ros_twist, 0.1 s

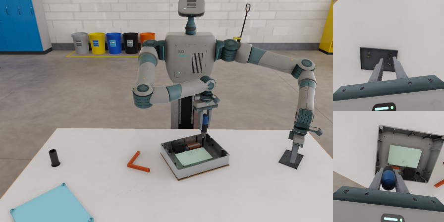R 385 75 169, 0 0 -100, 40 -92 0, 37. L 497 554 36, 0 0 -100, 91 -42 0, 34. Base. Camera 1604 -110 896, -89 -2 -46, -2 100 -1

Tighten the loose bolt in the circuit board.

right_twist: {linear: {x: -0.003, y: -0.003, z: -0.012}, angular: {x: 0.00, y: 0.00, z: 0.00}}
right_gripper: {position: 0.000}
left_twist: {linear: {x: 0.000, y: 0.000, z: 0.000}, angular: {x: 0.00, y: 0.00, z: 0.00}}
left_gripper: {position: 0.034}
cmd_vel: {linear: {x: 0.000, y: 0.000}, angular: {z: 0.00}}
